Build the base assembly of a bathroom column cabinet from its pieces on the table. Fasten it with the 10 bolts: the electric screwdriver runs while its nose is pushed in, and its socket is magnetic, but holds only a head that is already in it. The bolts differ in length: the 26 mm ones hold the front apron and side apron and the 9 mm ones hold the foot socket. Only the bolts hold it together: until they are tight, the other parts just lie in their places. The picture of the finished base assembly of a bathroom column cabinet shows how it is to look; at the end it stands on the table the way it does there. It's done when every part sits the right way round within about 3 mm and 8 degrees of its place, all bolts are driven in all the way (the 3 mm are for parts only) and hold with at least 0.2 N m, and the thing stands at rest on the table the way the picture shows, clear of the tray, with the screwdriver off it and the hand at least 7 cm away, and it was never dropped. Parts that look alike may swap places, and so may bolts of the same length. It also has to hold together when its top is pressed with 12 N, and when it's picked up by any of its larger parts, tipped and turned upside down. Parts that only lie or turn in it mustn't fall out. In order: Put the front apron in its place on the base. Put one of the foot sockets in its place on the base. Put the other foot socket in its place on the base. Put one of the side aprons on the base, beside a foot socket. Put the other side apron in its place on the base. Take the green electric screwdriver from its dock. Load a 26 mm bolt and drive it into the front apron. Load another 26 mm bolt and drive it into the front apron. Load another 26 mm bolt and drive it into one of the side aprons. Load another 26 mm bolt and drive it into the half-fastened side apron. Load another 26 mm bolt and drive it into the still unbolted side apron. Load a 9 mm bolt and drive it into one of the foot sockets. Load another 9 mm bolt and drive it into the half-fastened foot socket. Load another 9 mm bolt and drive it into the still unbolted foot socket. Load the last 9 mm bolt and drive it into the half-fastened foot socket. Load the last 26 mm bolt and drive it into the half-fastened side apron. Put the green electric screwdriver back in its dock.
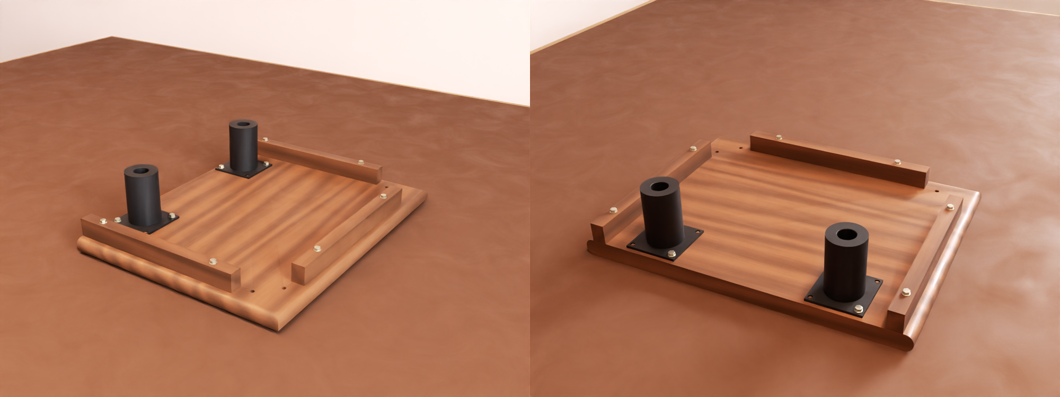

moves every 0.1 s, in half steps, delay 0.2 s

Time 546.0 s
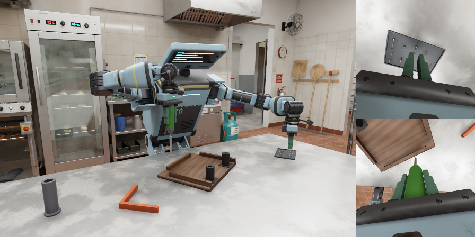C511 R493553489500600501431500428034e418509498 L649598534500600500460500408010e638546611

hold
hold
hold
hold
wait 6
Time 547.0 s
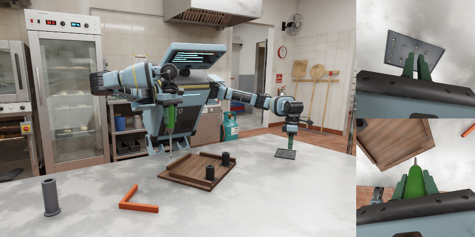C511 R493553489500600501431500428034e418509498 L649598534500600500460500408010e638546611

hold
hold
hold
hold
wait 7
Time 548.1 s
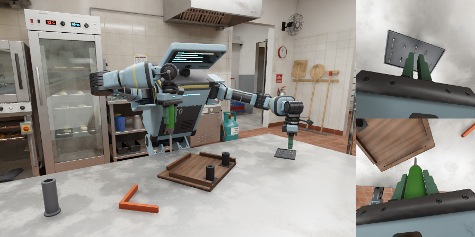C511 R493553489500600501431500428034e418509498 L649598534500600500460500408010e638546611

hold
hold
hold
hold
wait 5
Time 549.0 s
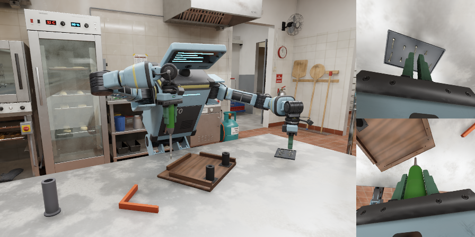C511 R493553489500600501431500428034e418509498 L649598534500600500460500408010e638546611

hold
hold
hold
hold
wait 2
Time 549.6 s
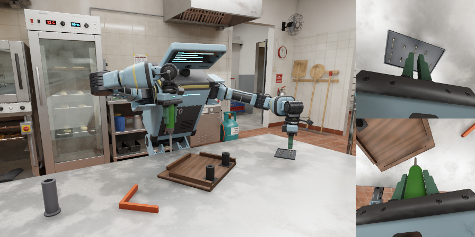C511 R493553489500600501431500428034e418509498 L649598534500600500460500408010e638546611

hold
hold
R500494500
R500484500
R500472500498500499500
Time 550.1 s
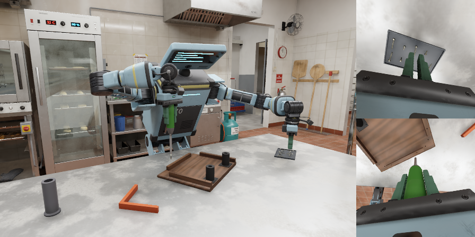C511 R493553489500600501431500428034e418509498 L649598534500600500460500408010e638546611

R500466496
R501470494 L500500500
R503486490
R502504487
